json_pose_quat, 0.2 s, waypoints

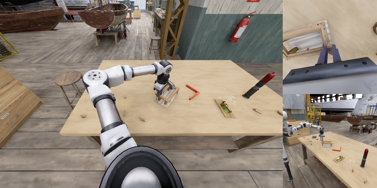R 729 -133 95, 0 0 -100, -76 65 0, 16. Base. Head 0 46. Camera 251 0 597, 69 0 -72, 0 -100 0
{"arm": {"position": [0.729, -0.133, 0.095], "rotation": [0.002, -0.416, 0.909, 0.000], "gripper": 0.016}, "base": [0.000, 0.000, 0.000], "head": [-0.001, 0.804]}

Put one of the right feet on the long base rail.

{"arm": {"position": [0.729, -0.133, 0.090], "gripper": 0.008}}
